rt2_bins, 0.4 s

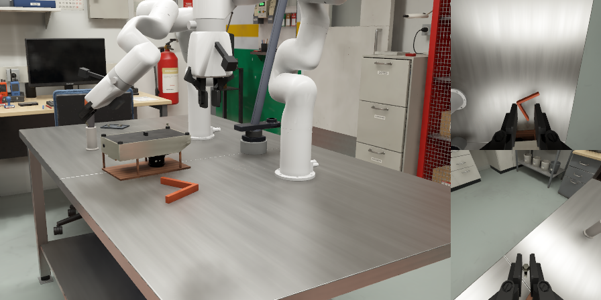R 610 -15 196, 53 -53 -66, -69 -72 2, 11. L 441 481 291, 0 0 -100, 100 0 0, 25. Camera 983 1499 439, -48 -84 -23, -87 50 0

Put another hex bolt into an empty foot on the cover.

0 95 193 122 114 118 128 235 128 128 128 128 128 128 183
